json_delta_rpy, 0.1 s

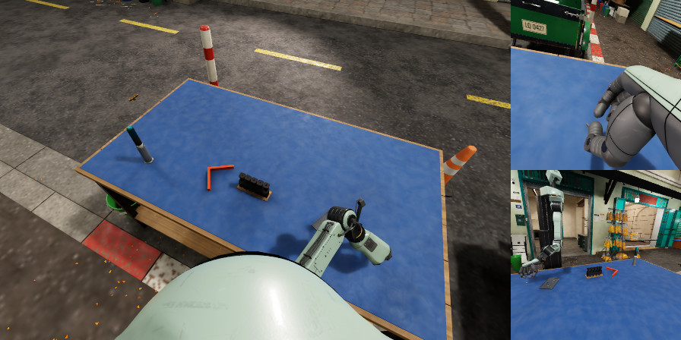R 331 -476 43, 16 -33 -93, -79 -61 8, 1, tips 22 42 129, 24 71 131, 8 52 89, -13 49 79. Base. Camera 104 -7 890, 61 -6 -79, -10 -100 0

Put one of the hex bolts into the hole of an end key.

{"arm": {"position": {"x": 0.4, "y": 1.1, "z": -2.0}, "rotation": {"roll": 0.1, "pitch": -0.8, "yaw": -6.5}}}
